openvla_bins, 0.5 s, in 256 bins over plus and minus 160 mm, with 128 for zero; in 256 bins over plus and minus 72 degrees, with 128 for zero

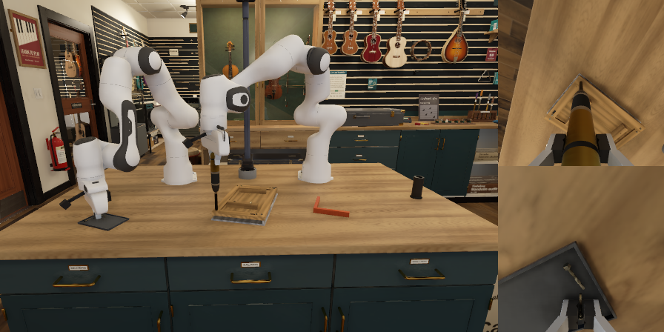R -569 181 1056, 1 97 26, -65 -19 74, 6. L -120 -21 990, -1 97 26, -43 -24 87, 31. Camera 463, -1 -97 -26

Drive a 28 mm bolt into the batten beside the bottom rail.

128 128 128 128 128 128 0 128 98 120 128 122 126 0
